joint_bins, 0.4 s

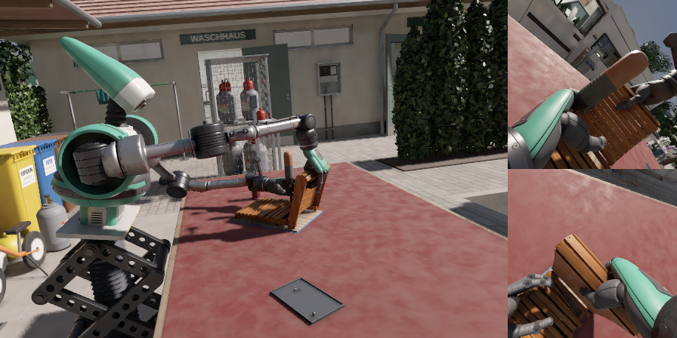R joints 106 -3 -97 24 96 -82 57, 678 -18 143, -38 31 -87, 78 -39 -49, 0, tips 30 40 123, 21 50 124, 3 46 124, -12 43 119, -28 84 110. L joints 36 29 -28 84 109 -26 14, 642 69 102, 12 -99 -8, -99 -12 1, 62, tips 15 -8 125, 21 -85 125, 4 -85 125, -13 -86 121, -28 -88 110. Torso joints 181. Base. Camera 358 -1144 481, 12 97 -22, 99 -14 -9

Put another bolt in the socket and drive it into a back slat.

128 127 128 126 128 128 127 0 128 128 128 128 128 128 128 128 128 128 128 128 128 128 128 128 128 128 128 128 128 128 165 128 128 128 128 128 128 128 128 128 128 128 128 128 128 128 128 128 128 128
